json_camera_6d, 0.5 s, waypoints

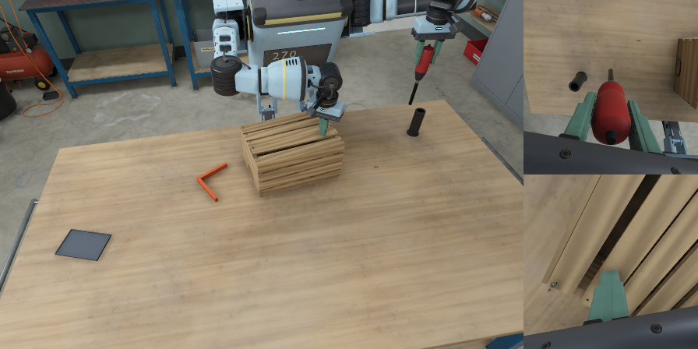R 211 -148 1167, 4 68 73, -89 -31 34, 0. L 506 -357 1051, 5 69 73, -100 2 4, 37. Base. Camera 931, -4 -68 -73
{"right": {"position": [0.211, -0.148, 1.167], "rotation": [-0.458, 0.665, -0.590, -0.888, -0.311, 0.338], "gripper": 0.000}, "left": {"position": [0.506, -0.357, 1.051], "rotation": [-0.012, 0.726, -0.687, -0.999, 0.022, 0.041], "gripper": 0.037}, "base": [0.000, 0.000, 0.000]}

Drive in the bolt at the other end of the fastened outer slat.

{"right": {"position": [0.211, -0.147, 1.168], "rotation": [-0.458, 0.665, -0.590, -0.888, -0.311, 0.339], "gripper": 0.000}, "left": {"position": [0.506, -0.358, 1.050], "rotation": [-0.012, 0.726, -0.687, -0.999, 0.022, 0.041], "gripper": 0.027}, "base": [0.000, 0.000, 0.000]}
